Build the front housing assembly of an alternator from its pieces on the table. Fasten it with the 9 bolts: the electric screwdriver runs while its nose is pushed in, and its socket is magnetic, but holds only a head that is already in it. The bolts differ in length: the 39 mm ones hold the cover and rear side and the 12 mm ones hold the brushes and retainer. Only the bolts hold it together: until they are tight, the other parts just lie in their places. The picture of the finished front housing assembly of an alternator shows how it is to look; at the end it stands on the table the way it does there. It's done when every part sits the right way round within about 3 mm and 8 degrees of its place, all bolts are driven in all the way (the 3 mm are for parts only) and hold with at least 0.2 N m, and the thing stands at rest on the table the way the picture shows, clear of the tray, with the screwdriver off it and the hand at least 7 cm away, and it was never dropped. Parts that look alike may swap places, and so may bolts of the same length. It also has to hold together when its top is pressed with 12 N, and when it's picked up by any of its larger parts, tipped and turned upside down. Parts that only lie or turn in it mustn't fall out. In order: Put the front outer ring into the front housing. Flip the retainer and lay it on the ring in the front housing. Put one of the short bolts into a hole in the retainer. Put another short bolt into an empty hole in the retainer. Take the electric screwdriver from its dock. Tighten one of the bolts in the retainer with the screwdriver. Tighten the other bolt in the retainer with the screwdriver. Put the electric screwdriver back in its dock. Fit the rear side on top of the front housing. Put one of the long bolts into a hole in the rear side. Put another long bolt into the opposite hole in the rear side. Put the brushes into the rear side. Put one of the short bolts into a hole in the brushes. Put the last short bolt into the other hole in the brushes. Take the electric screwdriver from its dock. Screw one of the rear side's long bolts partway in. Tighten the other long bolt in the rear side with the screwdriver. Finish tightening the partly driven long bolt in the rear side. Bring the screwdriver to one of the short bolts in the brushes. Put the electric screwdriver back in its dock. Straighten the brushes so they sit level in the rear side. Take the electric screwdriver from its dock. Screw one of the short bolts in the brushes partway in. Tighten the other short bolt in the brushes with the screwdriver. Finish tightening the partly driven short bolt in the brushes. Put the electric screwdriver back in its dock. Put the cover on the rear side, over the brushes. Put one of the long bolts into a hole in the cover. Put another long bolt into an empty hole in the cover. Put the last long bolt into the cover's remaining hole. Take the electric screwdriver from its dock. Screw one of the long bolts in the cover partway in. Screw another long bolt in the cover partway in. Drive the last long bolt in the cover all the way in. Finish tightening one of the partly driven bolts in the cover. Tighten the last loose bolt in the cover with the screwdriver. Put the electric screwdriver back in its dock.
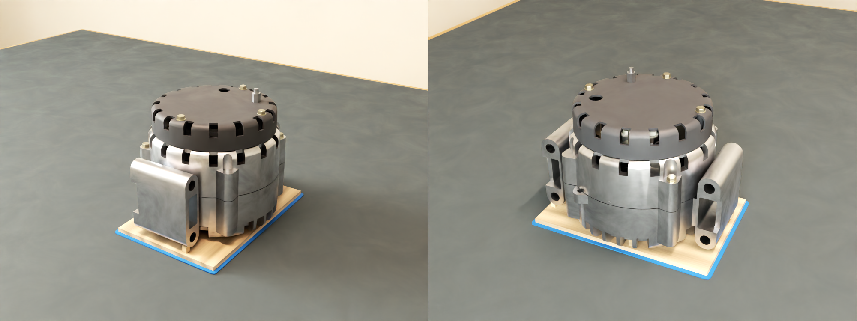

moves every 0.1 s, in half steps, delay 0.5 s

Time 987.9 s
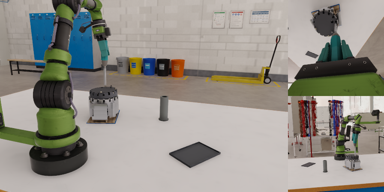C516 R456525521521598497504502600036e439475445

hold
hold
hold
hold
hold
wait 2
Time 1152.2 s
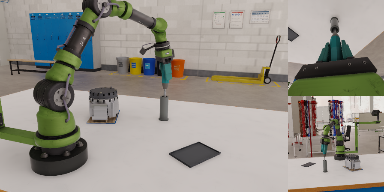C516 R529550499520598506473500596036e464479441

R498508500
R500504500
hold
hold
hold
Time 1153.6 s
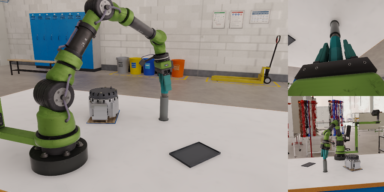C516 R528560499519598505473500596053e465480443

R484438498
R477428495
R461432489
R448444484
R448460484
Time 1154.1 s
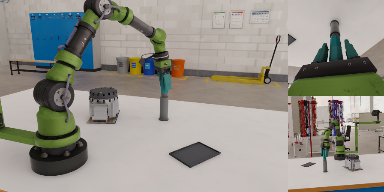C516 R528557499519598505473500596054e465480443

R458474484
R476486490
hold
R498500500
hold
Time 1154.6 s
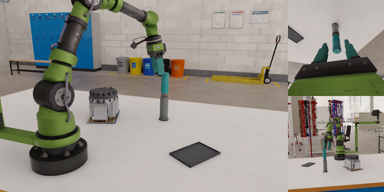C516 R518540496520598506473500596054e457474436

hold
hold
hold
hold
hold
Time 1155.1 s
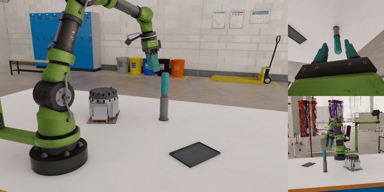C516 R514538495519598505473500596054e453471432

hold
hold
hold
hold
hold
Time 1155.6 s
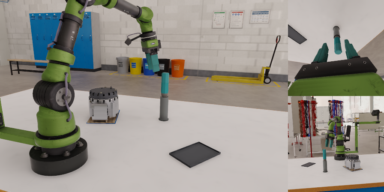C516 R514538495519598505473500596054e453471432

done
